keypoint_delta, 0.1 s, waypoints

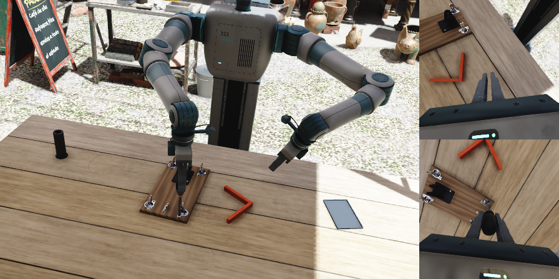R -29 822 993, 1 100 0, 13 0 -99, 33. L 302 852 1162, -29 89 36, 59 -13 80, 11. Base. Camera 982, 4 54 84, 100 -8 0

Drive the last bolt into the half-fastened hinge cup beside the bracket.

R499505500502500491500500511 L501502498497498502498498502 B499500500
